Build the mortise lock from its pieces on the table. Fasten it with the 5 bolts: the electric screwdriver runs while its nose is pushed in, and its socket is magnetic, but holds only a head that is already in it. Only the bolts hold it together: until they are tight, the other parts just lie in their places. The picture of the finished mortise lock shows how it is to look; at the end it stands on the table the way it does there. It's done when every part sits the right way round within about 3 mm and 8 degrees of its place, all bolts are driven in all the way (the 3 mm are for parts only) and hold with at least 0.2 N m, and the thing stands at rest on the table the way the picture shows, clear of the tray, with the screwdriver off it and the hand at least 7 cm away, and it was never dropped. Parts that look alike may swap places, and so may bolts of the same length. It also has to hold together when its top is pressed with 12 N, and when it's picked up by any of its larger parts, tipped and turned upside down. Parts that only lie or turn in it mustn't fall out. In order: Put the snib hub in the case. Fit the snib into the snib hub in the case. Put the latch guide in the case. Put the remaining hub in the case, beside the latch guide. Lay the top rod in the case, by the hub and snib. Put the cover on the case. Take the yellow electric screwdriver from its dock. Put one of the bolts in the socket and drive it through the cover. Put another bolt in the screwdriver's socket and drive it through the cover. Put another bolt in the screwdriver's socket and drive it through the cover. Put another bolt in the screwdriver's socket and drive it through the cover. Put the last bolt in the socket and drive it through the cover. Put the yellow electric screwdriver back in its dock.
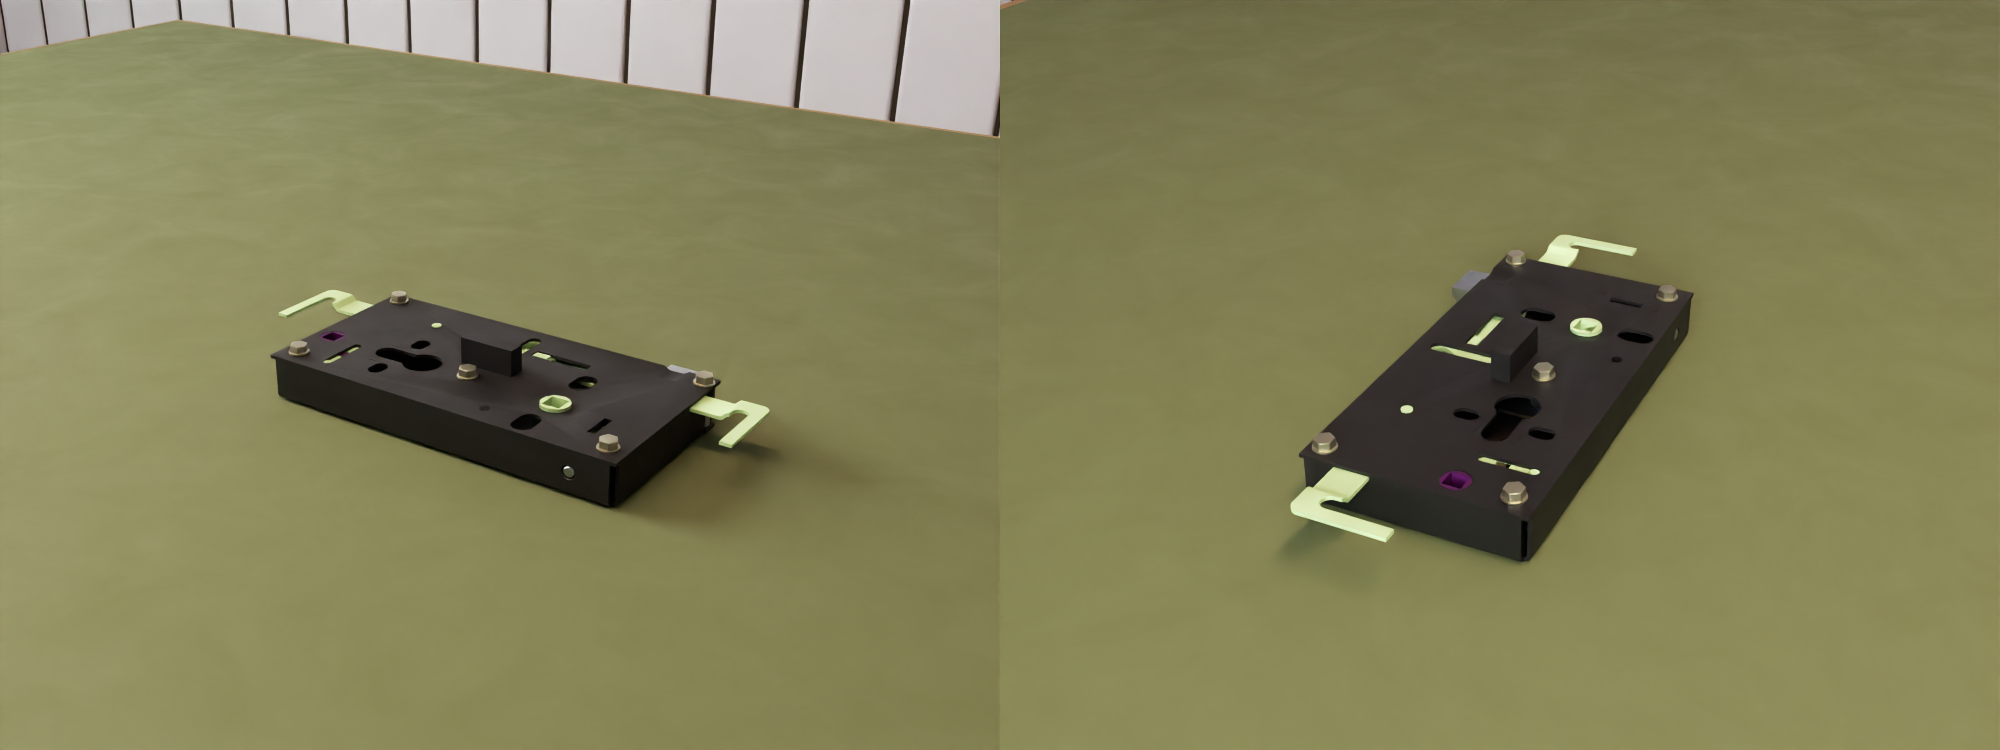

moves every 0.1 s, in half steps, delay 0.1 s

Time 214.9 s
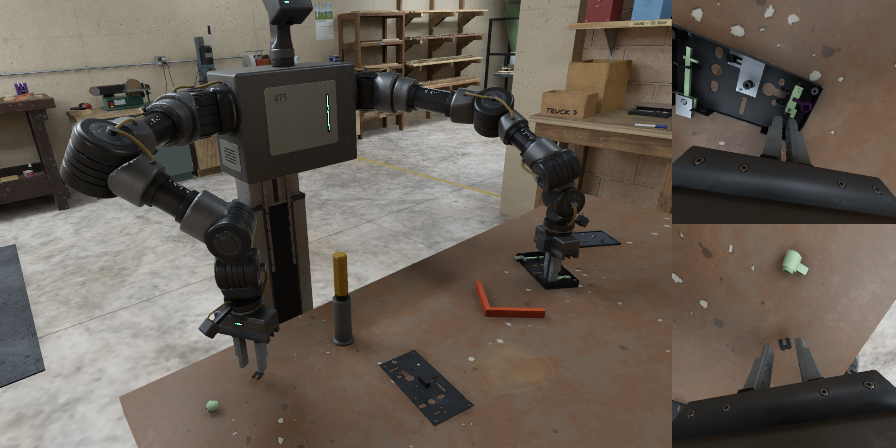C523 R449650424500600500406500535031e401543423 L627653502500600500525500403007e596554548

L506500508500480500500
L508498503
L510498501
L508500501
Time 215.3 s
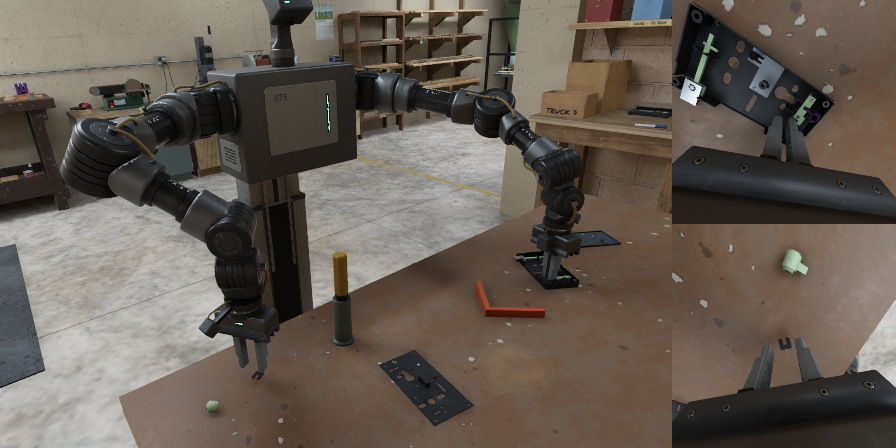C523 R449650424500600500406500535031e401543424 L628653504500600500541500409007e597555549

L506500502500500500500
L506500500
L506500500
L502500501
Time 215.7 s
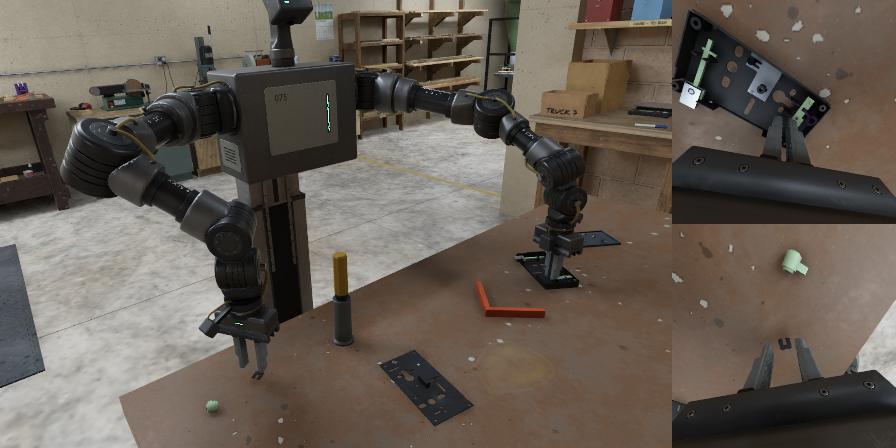C523 R449650424500600500406500535031e401543424 L630653504500600500541500409007e596555548

L497496501
L496488501
L496478501
L497466501
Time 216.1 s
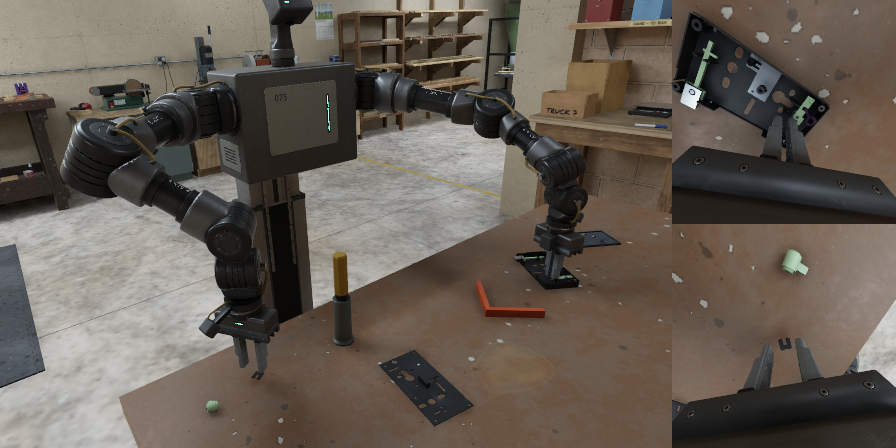C523 R449650424500600500406500535031e401543423 L629652504500600500541500409007e597553550

L498464499
L500476500
L500490500
hold
